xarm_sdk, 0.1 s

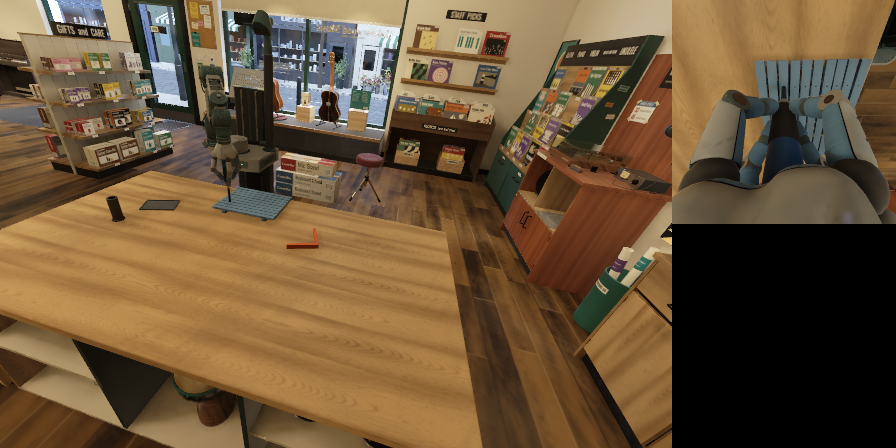R 493 214 165, -1 -1 -100, -72 70 0, 25, tips 0 -23 156, 23 0 155, 0 22 156, -21 0 156. Base. Camera 1580 959 695, -84 -16 -51, -24 96 10
arm.set_servo_cartesian([492.8, 213.7, 164.5, -180.0, -1.2, -134.1])
arm.set_gripper_position(134)
arm.move_thumb(0.0, -22.6, 155.8)
arm.move_index(22.6, 0.0, 155.3)
arm.move_middle(0.0, 21.6, 156.2)
arm.move_ring(-21.4, 0.0, 156.3)
base.move(0.0, 0.0, 0.0)

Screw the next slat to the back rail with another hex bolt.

arm.set_servo_cartesian([492.8, 213.8, 161.4, -180.0, -1.2, -134.1])
arm.set_gripper_position(56)
arm.move_thumb(0.0, -5.8, 146.9)
arm.move_index(-6.4, -4.0, 137.3)
arm.move_middle(1.0, -1.4, 143.3)
arm.move_ring(3.5, -4.0, 142.2)
